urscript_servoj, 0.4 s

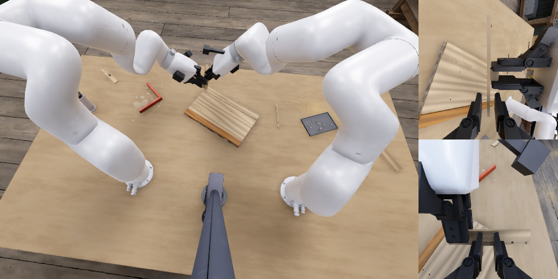R joints 51 19 -18 114 65 42 -103, 502 73 158, 0 64 -76, 100 0 -1, 17. L joints 25 2 -15 138 67 55 -39, 458 115 154, 0 -76 -65, 0 -65 76, 20. Camera -100 7 785, 41 5 -91, 12 -99 0
servoj([0.8827, 0.3353, -0.3084, 1.9815, 1.1275, 0.7357, -1.7940]) # right
rq_move(207) # right
servoj([0.4331, 0.0317, -0.2656, 2.4016, 1.1722, 0.9660, -0.6735]) # left
rq_move(198) # left

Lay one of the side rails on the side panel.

rq_move(255) # right
servoj([0.4071, -0.0092, -0.2893, 2.4053, 1.1136, 1.0029, -0.6477]) # left
